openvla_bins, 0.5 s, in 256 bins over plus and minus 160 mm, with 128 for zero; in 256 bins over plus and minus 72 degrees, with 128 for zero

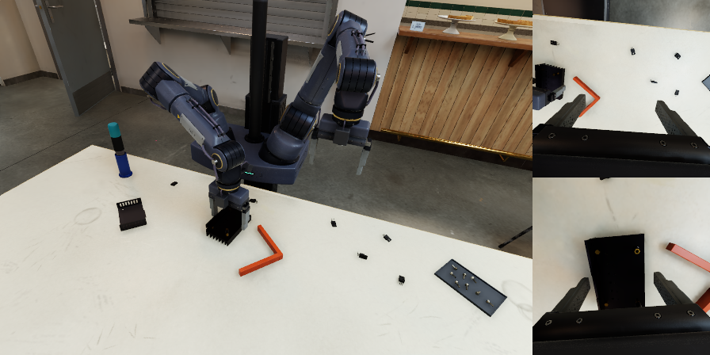R -113 125 891, -6 81 58, 87 32 -37, 100. L 177 -35 747, -6 82 57, 94 23 -24, 110. Base. Camera 1420, 6 -82 -57

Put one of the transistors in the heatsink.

130 102 109 128 128 128 232 128 128 128 128 128 128 255 128 128 128
